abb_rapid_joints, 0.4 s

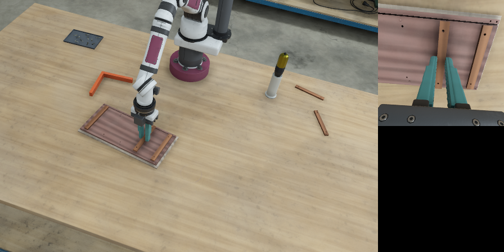R joints 2 48 91 -13 48 -6, 447 -21 797, -1 -1 -100, 16 99 -1, 14. Camera 1196 291 1781, -65 -14 -75, -31 95 9
MoveAbsJ [2.5,47.5,91.1,-13.2,48.4,-5.7], vmax, fine, tool0;
g_MoveTo 13.9;

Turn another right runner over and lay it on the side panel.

MoveAbsJ [2.1,48.2,91.3,-13.6,46.8,-4.2], vmax, fine, tool0;
g_MoveTo 8.5;
